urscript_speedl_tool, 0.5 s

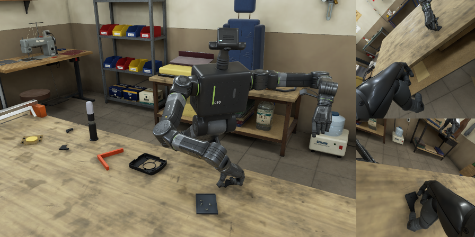R 201 731 1022, -7 99 13, 91 1 41, 31, tips 16 15 108, 16 79 108, 6 43 74, -10 40 66, -21 39 60. L 613 601 1213, 0 100 0, 49 0 87, 31, tips 16 -15 108, 16 -79 108, 6 -44 74, -10 -40 66, -21 -39 59. Base. Camera 734, -1 39 92, 100 2 0

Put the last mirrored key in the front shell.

speedl(in_tool([-0.001, -0.001, 0.002, 0.00, 0.00, 0.00]), a=5) # right
rq_move(191) # right
set_thumb([0.002, 0.010, -0.004]) # right
set_index([0.002, -0.010, -0.002]) # right
set_middle([0.000, 0.000, 0.000]) # right
set_ring([0.000, 0.000, 0.000]) # right
set_little([0.000, 0.000, 0.000]) # right
speedl(in_tool([0.000, 0.000, 0.000, 0.00, 0.00, 0.00]), a=5) # left
rq_move(171) # left
set_thumb([0.000, 0.000, 0.000]) # left
set_index([0.000, 0.000, 0.000]) # left
set_middle([0.000, 0.000, 0.000]) # left
set_ring([0.000, 0.000, 0.000]) # left
set_little([0.000, 0.000, 0.000]) # left
set_base([0.000, 0.000, 0.000])
